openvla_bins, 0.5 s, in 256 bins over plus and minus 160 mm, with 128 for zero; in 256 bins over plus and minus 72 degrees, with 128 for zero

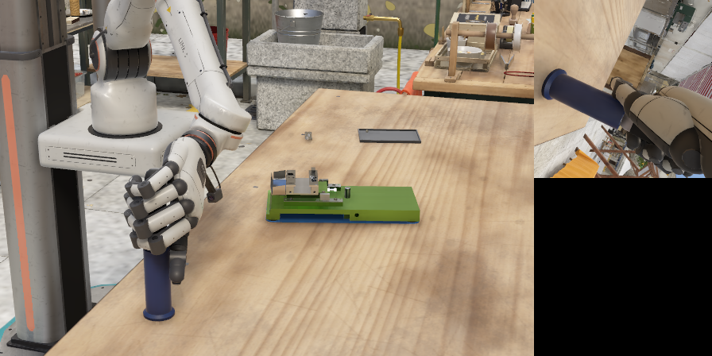R -228 83 1298, -85 43 -30, 46 35 -82, 0, tips 91 136 112, 31 75 127, 7 64 108, -17 60 97, -41 69 105. Base. Camera 1415, 0 -94 -34

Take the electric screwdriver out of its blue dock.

125 93 111 128 128 128 0 127 129 127 128 125 124 128 127 125 128 126 126 128 127 127 128 128 128
